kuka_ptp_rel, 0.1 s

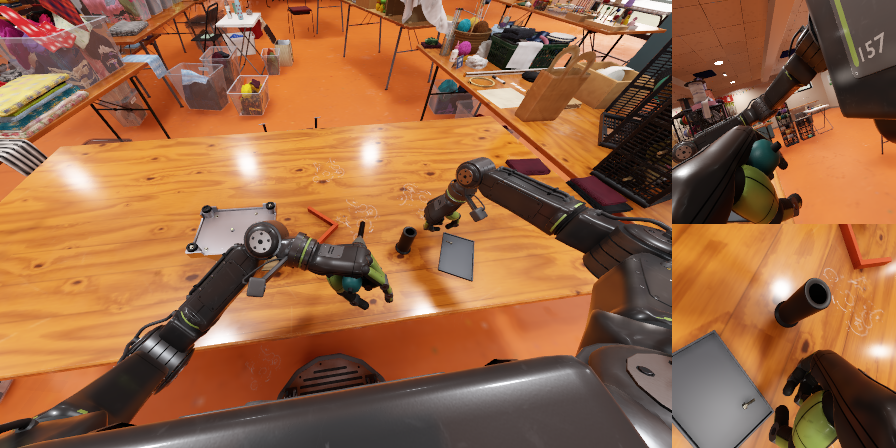R joints 57 59 -67 81 78 -74 -59, 474 -407 40, -5 -50 -86, 21 84 -50, 5, tips 18 33 106, 18 61 108, 6 43 74, -10 40 66, -21 39 60. L joints 28 17 -46 117 98 -67 -30, 228 -100 208, -47 -52 -71, 6 78 -62, 20, tips 15 -23 124, 15 -71 125, 7 -44 74, -10 -37 71, -21 -33 68. Torso joints 408. Base. Head -8 52. Camera 97 -12 610, 61 -8 -79, -14 -99 0

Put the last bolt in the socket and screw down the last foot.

R: PTP_REL {A1 0.42, A2 -0.81, A3 0.14, A4 -1.91, A5 1.87, A6 -1.84, A7 -5.01}
R: GRIP(5.1)
L: GRIP(19.5)
